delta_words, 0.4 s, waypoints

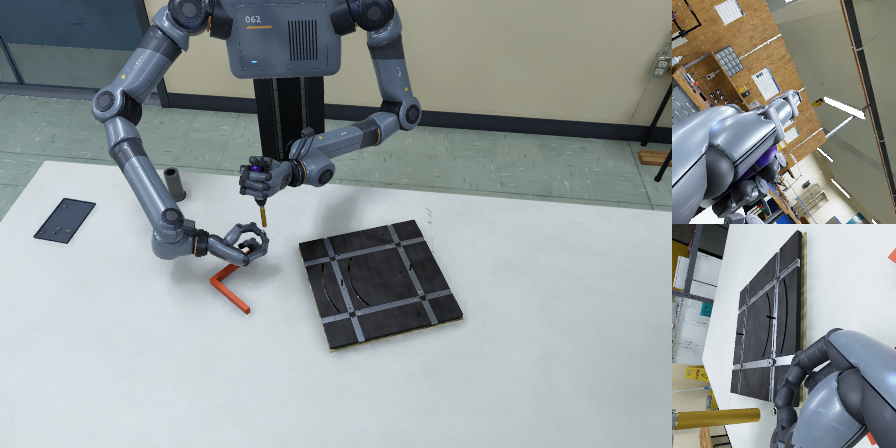R -172 996 910, 77 -6 64, 56 56 -61, 0, tips 17 39 107, 24 50 109, 6 44 68, -13 42 61. L -223 800 919, -97 -25 -1, -7 21 97, 0, tips 70 -94 79, 25 -47 84, 6 -35 72, -13 -37 72. Base. Camera 1087, 0 73 69, 100 0 0

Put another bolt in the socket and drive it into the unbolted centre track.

R right 3 up 1 away 3 tipaway 0t501504499i500497498m500500500r500500500 L down 1 tipaway 0t498498500i500501497m500498496r500499497 B500500500
